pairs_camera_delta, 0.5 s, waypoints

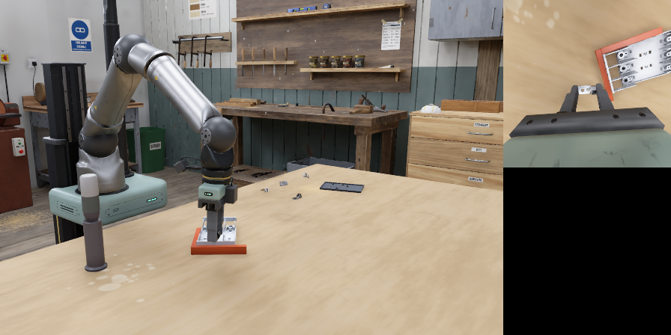R -82 147 1006, -5 97 23, 22 -21 95, 34. Base. Camera 430, 0 -98 -22

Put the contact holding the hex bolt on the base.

position x=+25 y=-12 z=+93 rotation rx=-0.2 ry=-13.1 rz=-3.0 grip=-2 | base forward=+0 left=+0 turn_left=+0.0
